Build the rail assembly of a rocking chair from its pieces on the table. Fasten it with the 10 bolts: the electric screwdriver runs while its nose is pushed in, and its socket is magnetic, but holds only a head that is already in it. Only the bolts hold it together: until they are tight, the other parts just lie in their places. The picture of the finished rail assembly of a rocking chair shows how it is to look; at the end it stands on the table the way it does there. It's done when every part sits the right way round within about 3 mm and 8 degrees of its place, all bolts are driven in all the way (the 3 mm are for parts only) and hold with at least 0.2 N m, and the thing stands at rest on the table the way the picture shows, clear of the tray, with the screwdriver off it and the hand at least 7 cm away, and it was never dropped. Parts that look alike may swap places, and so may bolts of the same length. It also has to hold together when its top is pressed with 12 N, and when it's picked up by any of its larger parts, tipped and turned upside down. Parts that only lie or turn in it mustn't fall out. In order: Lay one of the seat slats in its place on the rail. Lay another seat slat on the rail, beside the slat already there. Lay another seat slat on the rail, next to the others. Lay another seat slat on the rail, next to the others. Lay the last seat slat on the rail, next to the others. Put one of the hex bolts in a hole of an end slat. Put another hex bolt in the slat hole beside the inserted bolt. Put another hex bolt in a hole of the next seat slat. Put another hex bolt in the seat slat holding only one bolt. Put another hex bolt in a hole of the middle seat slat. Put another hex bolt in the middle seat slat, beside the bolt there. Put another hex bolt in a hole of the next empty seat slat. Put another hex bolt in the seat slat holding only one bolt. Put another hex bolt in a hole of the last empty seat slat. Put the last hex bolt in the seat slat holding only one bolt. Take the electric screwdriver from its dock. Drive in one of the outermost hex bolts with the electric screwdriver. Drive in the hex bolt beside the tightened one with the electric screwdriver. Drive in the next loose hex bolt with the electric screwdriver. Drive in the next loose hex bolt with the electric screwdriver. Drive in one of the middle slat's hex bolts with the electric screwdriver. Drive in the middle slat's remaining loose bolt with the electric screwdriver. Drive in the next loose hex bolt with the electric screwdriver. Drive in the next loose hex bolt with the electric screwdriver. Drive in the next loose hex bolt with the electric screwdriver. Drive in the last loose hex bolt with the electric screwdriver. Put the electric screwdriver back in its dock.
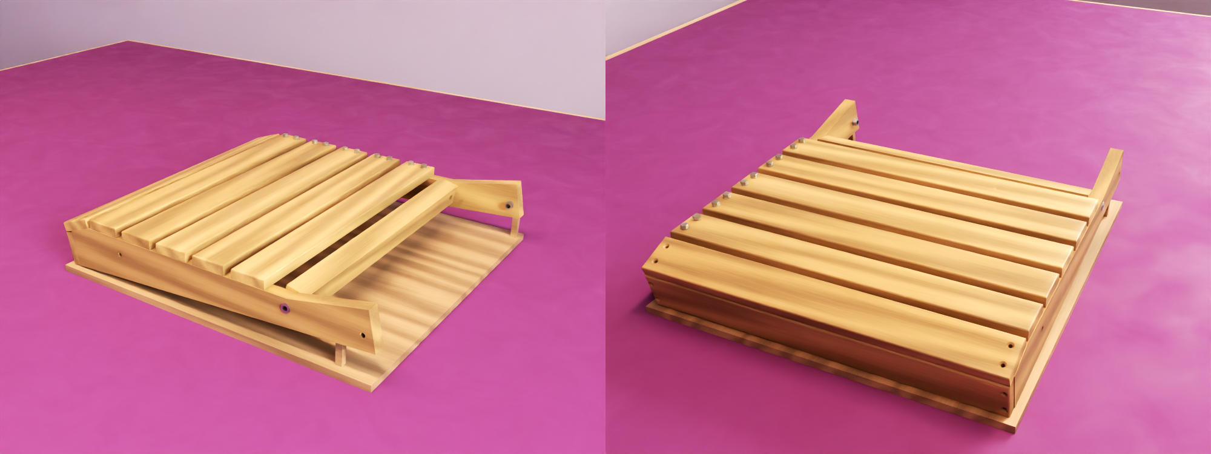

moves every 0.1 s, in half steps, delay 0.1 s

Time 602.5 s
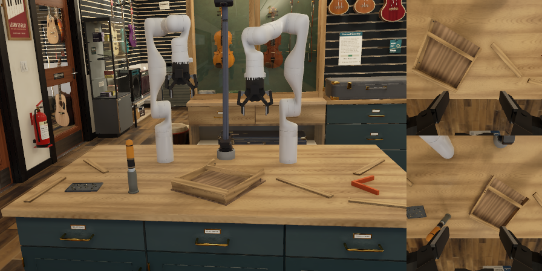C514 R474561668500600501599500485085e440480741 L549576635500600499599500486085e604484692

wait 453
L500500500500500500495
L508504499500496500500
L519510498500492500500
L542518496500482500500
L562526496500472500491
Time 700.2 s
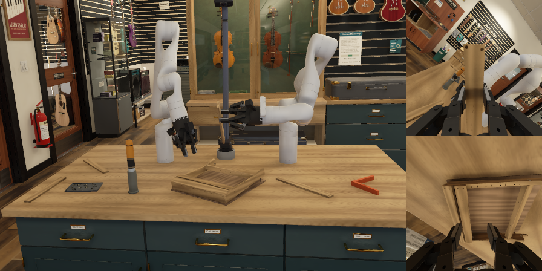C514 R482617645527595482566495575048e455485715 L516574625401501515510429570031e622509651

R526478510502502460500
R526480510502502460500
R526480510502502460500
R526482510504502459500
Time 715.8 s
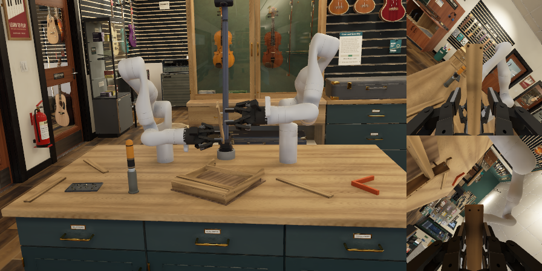C514 R513600654599500485510428569031e420524661 L525575625401503514508428569049e626508654

R468478506499498522500 L574500533518498477500
R470472502500498535500 L563502542522498471500
R477476502500498539500 L559510539523498468500
R478484501501498541500 L559516535523496468500
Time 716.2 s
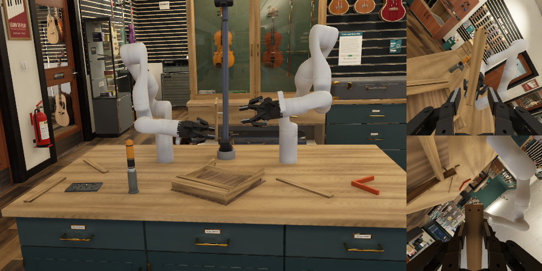C514 R507596655597520487524431569031e424504680 L540575632403520514491419558049e627497669

R478492499501498541500 L560522532523494468500
R479500496501498541500 L560526526523492468500
R479508498501496541500 L558528522523492468500
R480512496501496541500 L556530519522490466500
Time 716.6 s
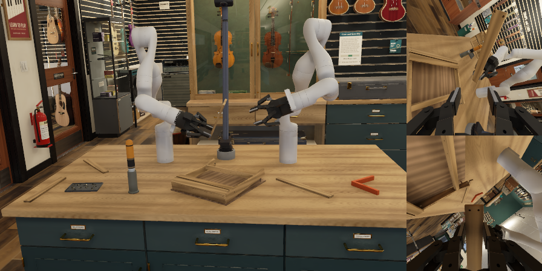C514 R503596654587548489542440569031e433490701 L552580638409539513470415542049e624490680

R480514494501496541500 L558532516520488467500
R480518494501496541500 L556536512520488467500
R480520496501496541500 L556540508518488468500
R480522494500496539500 L554540502518486468500
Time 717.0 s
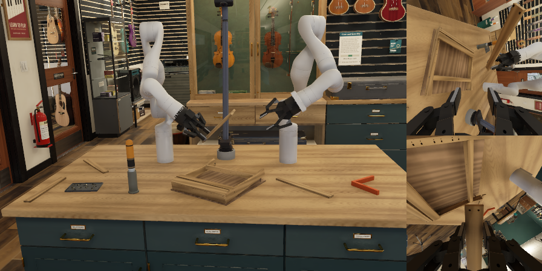C514 R499601653570571492555454569031e440485712 L565588641419557512447419526049e620487687

R481522491502496539500 L554540498517484468500
R481526491503496540500e542498510 L555540495517484468500
R483530490503494540500 L556540493515482469500
R483534490503494540500 L555542491515480469500
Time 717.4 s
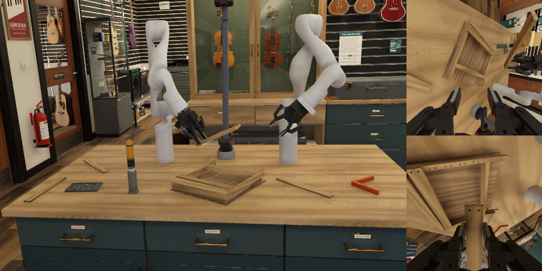C514 R495605652551586494563467570031e445484715 L575595641430570511431429511049e618486689

R482540488505494540500 L551546486515480469500
R483548486505494541500 L551548482512478468500
R484558488505494541500 L552550479510478469500
R484566489505494540500 L552550474510478469500
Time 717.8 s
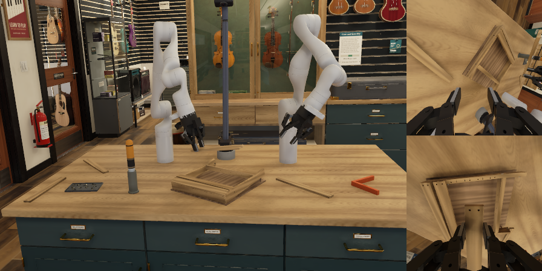C514 R491614649525597499567484572031e454486711 L586604638445583508417445492049e616486688

R484572488505494540500 L550552471510476469500
R487570490504494533500 L548552465508476468500
R491564495504496523500 L551554462506474469500
R495550498 L549558458504474470500
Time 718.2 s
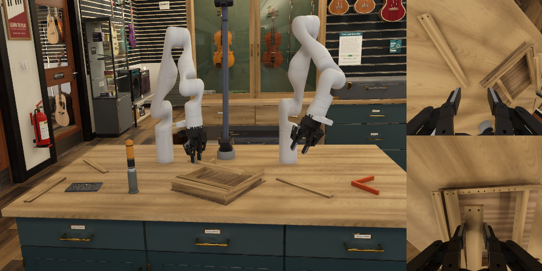C514 R488630646499600503567499575031e472495700 L598616630465593506410468472049e612488681

R498538501500500504500 L548564455504474470500
R499524503 L546570451502474471500
L548576446500474471500
L546576446500474471500
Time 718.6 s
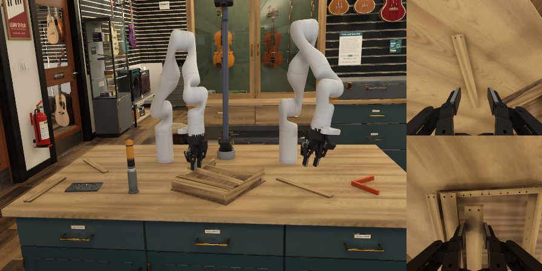C514 R487635646496600503567500575031e475498697 L608631620483599503413486454049e608494669

L543574448499476472500
L533560457497482479500
L524540470498488486500
L512518484499494492500
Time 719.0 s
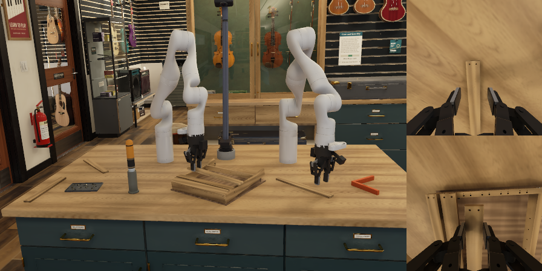C514 R487635646497600503567500575031e474498697 L615643611497600501418498442049e602501658

L504508494
hold
hold
hold
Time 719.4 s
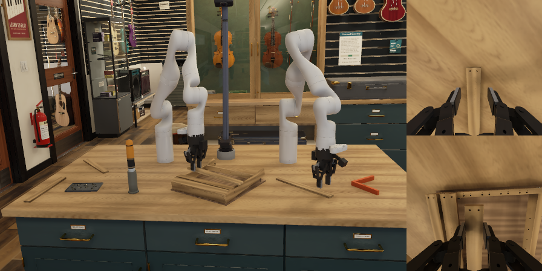C514 R487635646497600503567500575031e474498697 L615644610499600501419500441049e600503656

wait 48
R499502503 L499504503500500500495
R495506504 L500514504
R491510509 L499526507
R485512511 L501530506
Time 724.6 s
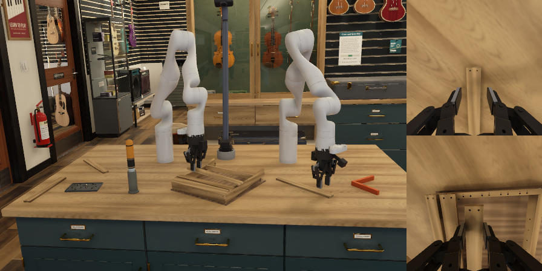C514 R487636647497600503567500575031e474498697 L615646610499600501419500441044e600504654

R484512514 L500526504
R487510510499500498500 L500520500
R491508509 L498516501
R495510504 L497510499
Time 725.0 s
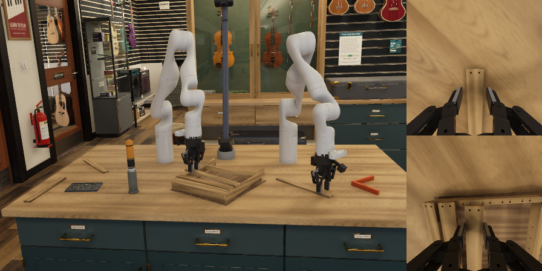C514 R484638649497600503567500575031e473497696 L615651611499600501419500441044e601506652

R500512500 L497506499500498500478
R500512500
R500510500
R500508500
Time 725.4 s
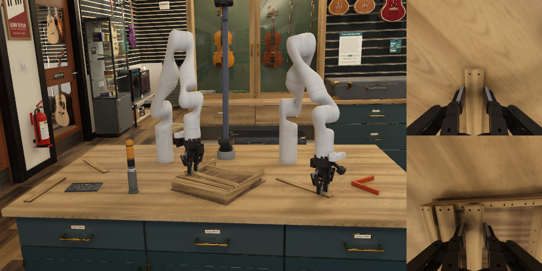C514 R483641649498600502567500574031e473498695 L615653611499600501420500440031e600507651

R500506500
hold
R501502502
hold
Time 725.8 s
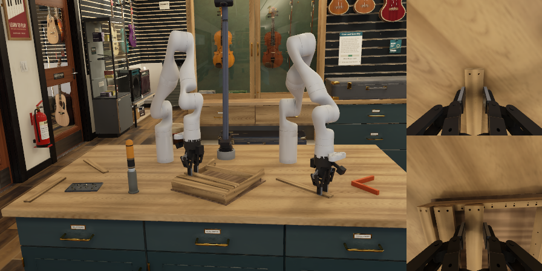C514 R483642649498600502567500575031e473498695 L615653611499600501420500440031e600507651

hold
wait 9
R500500500503500501500
hold
hold
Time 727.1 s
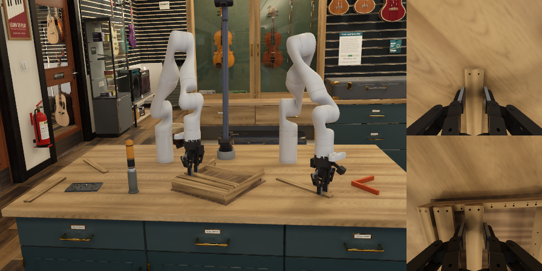C514 R483642649498600503567500574031e473498695 L615653611499600501420500440031e600507651

R500502500501500502500
hold
hold
hold
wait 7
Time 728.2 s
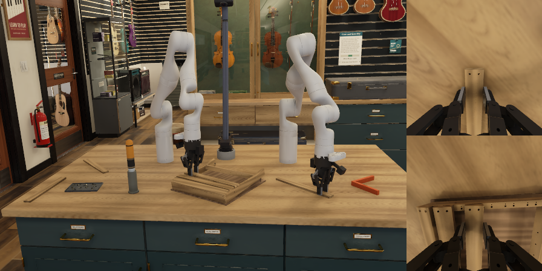C514 R483642649497600503567500574031e474499694 L615653611499600501420500440031e600507651

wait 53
R501500502500500500515
R501500502500500500512
hold
hold
L500496500
